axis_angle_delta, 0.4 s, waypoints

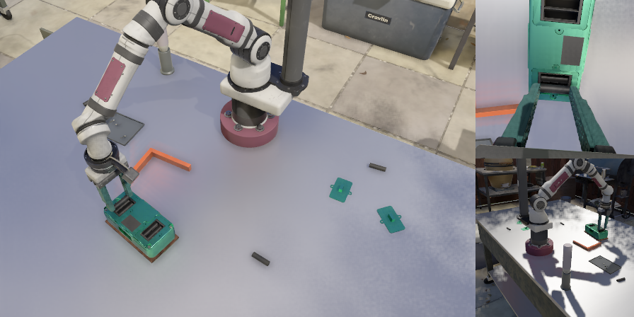R 429 -107 82, -1 0 -100, 99 -17 -1, 43. Camera 783 442 936, -54 -34 -77, -52 86 -1

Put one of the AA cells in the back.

position: 0.0 0.0 -0.2; rotation: -0.18 -0.90 -0.39 0.1; gripper: 3.7
